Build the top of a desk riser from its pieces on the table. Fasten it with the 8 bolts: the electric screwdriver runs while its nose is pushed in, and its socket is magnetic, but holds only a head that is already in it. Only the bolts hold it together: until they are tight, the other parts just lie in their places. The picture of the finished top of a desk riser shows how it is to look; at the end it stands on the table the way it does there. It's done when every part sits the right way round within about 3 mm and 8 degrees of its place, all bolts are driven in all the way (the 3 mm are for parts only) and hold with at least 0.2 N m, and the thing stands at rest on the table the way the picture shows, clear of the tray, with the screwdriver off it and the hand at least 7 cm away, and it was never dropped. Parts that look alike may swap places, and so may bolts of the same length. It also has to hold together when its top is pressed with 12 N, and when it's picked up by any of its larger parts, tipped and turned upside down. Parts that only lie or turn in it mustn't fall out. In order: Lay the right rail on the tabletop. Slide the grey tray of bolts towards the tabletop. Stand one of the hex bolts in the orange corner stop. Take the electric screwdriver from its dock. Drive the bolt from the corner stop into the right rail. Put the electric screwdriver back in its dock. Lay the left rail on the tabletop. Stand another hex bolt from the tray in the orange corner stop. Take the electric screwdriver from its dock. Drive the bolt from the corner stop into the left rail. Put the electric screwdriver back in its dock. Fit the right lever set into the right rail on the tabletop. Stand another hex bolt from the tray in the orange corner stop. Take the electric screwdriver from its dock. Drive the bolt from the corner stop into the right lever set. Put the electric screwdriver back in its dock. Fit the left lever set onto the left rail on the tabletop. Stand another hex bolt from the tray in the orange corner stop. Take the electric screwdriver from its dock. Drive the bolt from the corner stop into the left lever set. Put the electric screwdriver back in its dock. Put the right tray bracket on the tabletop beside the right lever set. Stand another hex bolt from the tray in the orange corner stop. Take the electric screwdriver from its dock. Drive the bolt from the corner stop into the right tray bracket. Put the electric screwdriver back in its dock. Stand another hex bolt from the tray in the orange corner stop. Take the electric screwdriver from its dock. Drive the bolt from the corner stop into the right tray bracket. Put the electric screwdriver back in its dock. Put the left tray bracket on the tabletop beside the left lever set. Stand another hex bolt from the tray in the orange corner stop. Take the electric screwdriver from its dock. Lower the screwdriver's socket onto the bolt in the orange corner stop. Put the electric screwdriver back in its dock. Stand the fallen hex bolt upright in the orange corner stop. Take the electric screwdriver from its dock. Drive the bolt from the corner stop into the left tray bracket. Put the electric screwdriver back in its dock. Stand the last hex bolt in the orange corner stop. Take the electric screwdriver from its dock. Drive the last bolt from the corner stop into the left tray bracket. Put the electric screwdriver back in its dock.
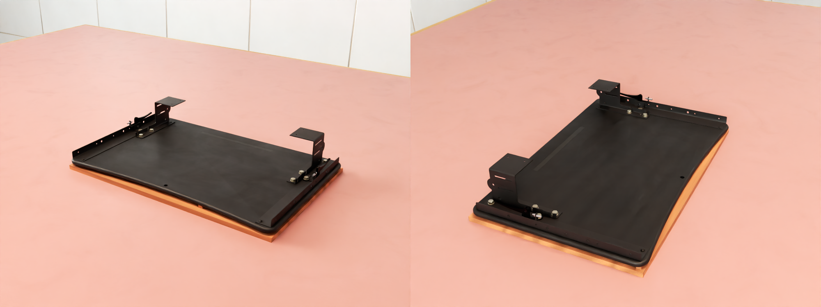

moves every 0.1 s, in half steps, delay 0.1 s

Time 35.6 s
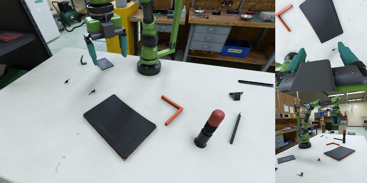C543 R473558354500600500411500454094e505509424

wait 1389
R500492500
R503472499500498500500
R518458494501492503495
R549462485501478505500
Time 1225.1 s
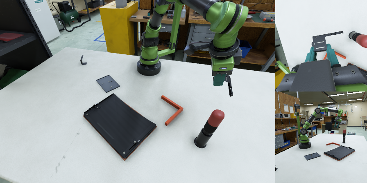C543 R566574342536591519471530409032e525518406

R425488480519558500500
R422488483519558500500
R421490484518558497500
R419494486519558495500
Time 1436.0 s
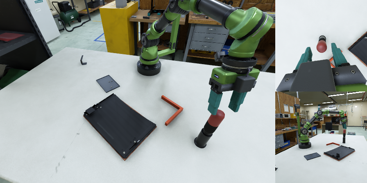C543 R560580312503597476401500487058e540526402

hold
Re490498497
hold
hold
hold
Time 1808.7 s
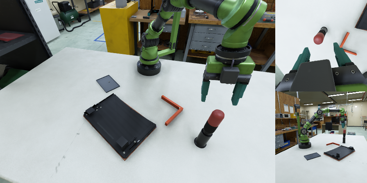C543 R557575316507599484406512531070e533524401

R509526477489486522500
R503526490494494510500
hold
hold
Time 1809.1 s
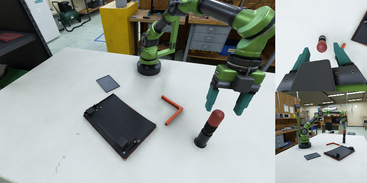C543 R559581312494597477402499521070e539528399

hold
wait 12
R500502500500500500491
R500516500
R500536500503500499485
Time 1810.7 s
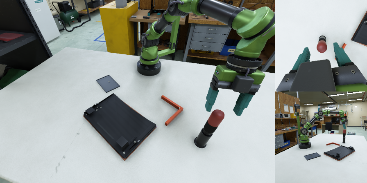C543 R559580312495597476402500522070e539527400

R502552501
R500562500500500500489
R500560500
R500550500500500500497
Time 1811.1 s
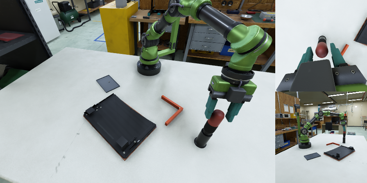C543 R559591312495597477402500522052e539528399

R500536500
R500524500500500500496
R500514500
R500506500500500500460
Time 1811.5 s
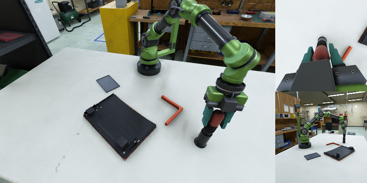C543 R559600312495597478402500522045e540529398

R499500502500500500460
R499500502500500500490
R499496502500500500490
R500492500502500501490
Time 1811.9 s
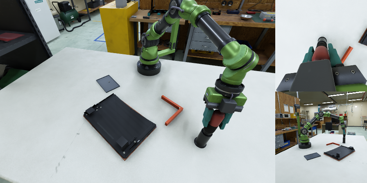C543 R559600312495597477402500522041e540529398

R500476500
R500458500500500500500
R500440500
R500430500
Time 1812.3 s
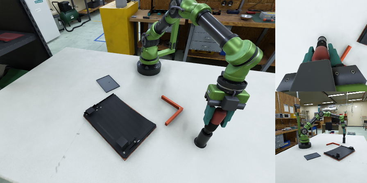C543 R559596312495597478402500522041e540529398

R500430500
R500436500
R500448500
R500464500
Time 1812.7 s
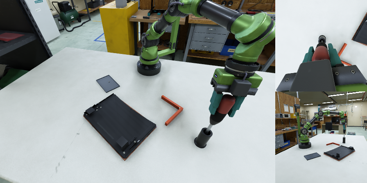C543 R559581312495597478402500522041e539528399

R500480500
hold
hold
hold
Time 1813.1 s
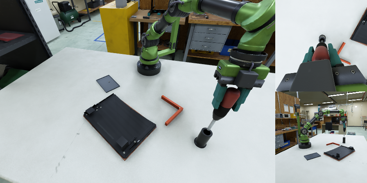C543 R559577312495597478402500522041e539528399

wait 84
R500496500
R497492512500502500500
R491486530500506500500
R485490556500514500500
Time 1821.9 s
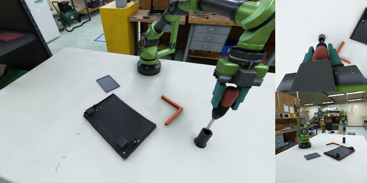C543 R559576314494597478403500523041e539527400

R478500578500520500500
R475510590500522500500
R475516595502522501500
R474522592502522501500
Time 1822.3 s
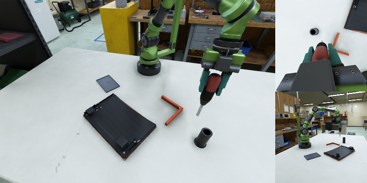C543 R554577331491597478407500537041e535515415

R474526589500520500500
R476528579500518500500
R481528566502516501500
R489524545502512501500
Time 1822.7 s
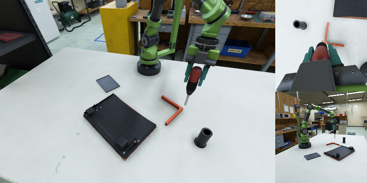C543 R548583349488597479413500550041e529507431

R494522525
R498514511
hold
hold
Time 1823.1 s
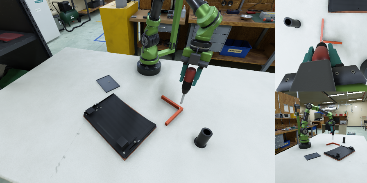C543 R547587354487597480415499553041e527506434

hold
hold
hold
hold
hold
hold
hold
hold
R499498502
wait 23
R500504500
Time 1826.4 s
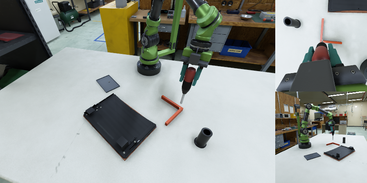C543 R547587355487597480415499553041e527506434

R500520500500502500500
R499532502
R499530502
R501522503
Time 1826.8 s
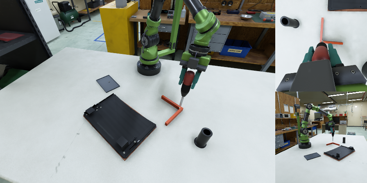C543 R547593355487597480416499554041e528506433

hold
R500500500
hold
hold
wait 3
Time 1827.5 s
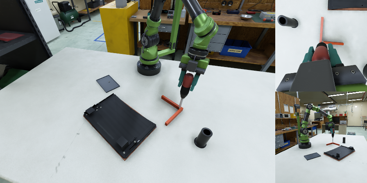C543 R547595355487597480416499554041e529507432

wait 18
R501498503498500499500
hold
R501500503
R500502500
R500504500
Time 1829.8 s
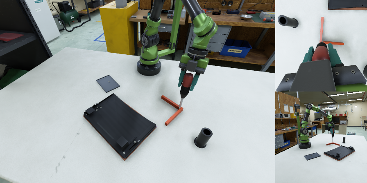C543 R547595355487597480416500554041e528506433

R500504500
hold
hold
hold
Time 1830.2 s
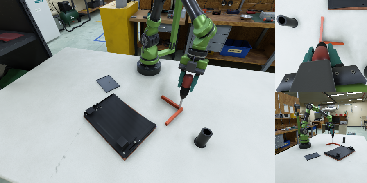C543 R547596355487597480416500554041e529506432

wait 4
R500500500
hold
hold
hold
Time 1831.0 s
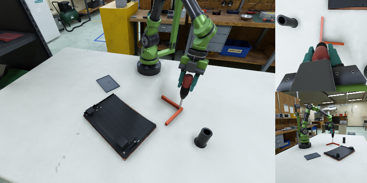C543 R547596355487597480416500554041e529506432

hold
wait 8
R503502499
R505502499500496500500
R505502499500484500500
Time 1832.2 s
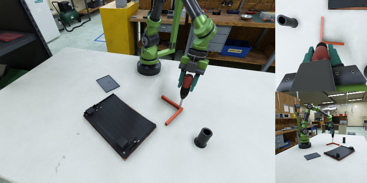C543 R547596355487597480416500554041e529507432

R503502499499474497500
R500502500499470497500
R500502500500470500500
R500502500500470500500
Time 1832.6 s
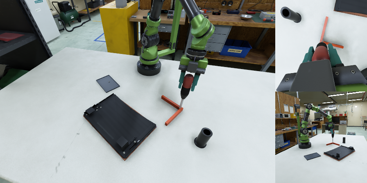C543 R548596355492597477407500536041e527506433

R500502500500470500500
R500502500500470500500
R500502500500470500500
R500502500500470500500
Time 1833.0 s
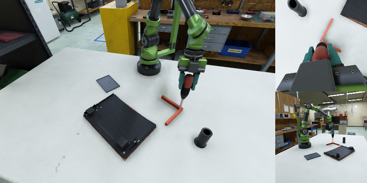C543 R548596355497597476401501514041e526506434

R501502498500470500500
R501502498500470500500
R500502500500474500500
R500502500500486500500
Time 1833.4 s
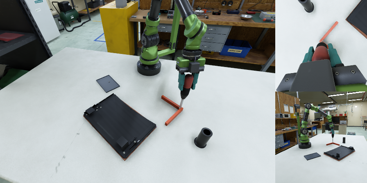C543 R548596355503597476400501491041e524505435

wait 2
R500502500500500500500
hold
R500502500500502500500
R500502500500512500500
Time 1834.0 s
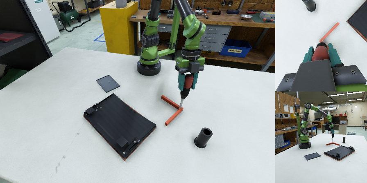C543 R548596355504597476401501487041e524505435

R500502500500524500500
R500502500500530500500
R499502502500532500500
R497502501500532500500
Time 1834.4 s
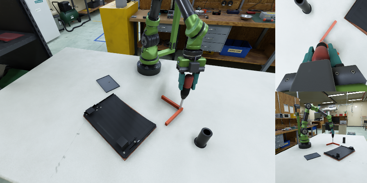C543 R548596355499597476400500504041e525505434

R497502501501532498500
R500502500501532498500
R500502500502532501500
R500502500502532501500
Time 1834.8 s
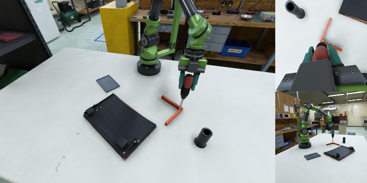C543 R548596355494597477404501527041e526506434

R499502502500532500500
R499502502500532500500
R497502501500532500500
R500502500500520500500
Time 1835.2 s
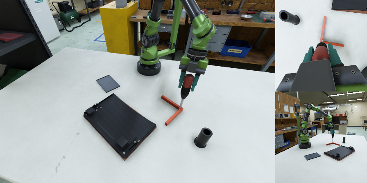C543 R548596355489597479413500549041e528506433

R500502500500508500500
hold
hold
hold
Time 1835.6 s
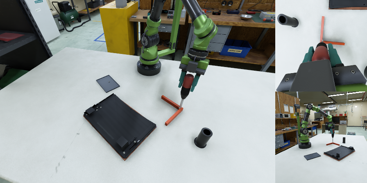C543 R548596355487597479415500553041e529507432

hold
R500500500
R500496500
R500486500
R498474499
R498468499
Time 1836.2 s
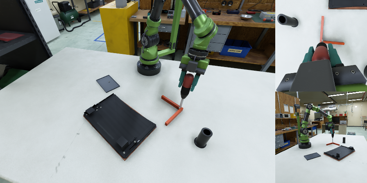C543 R548595355487597480416500554041e529506432

R501466498
R501468498
R500476500
R500486500
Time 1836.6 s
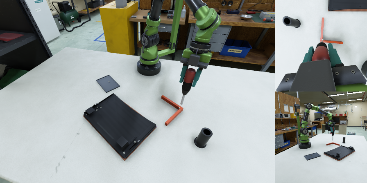C543 R548589355487597480416500554041e527506434

hold
hold
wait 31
R500500500
R498514499
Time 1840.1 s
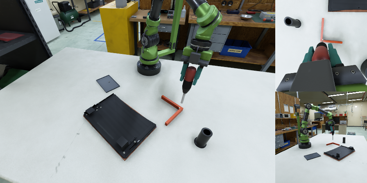C543 R548587355487597480416500554041e527506435

R497530498
R497534498502500501500
R497528501
R497516501
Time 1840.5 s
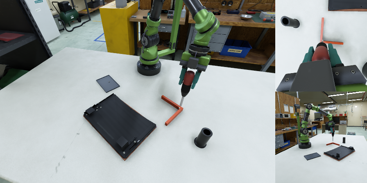C543 R547593355487597480416500554041e528506433

hold
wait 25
R502498501
R502500501
R502502501
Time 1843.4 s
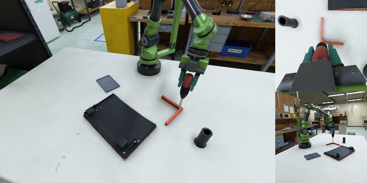C543 R547595355487597480416500554041e529507432

R500504500
R500504500
hold
hold
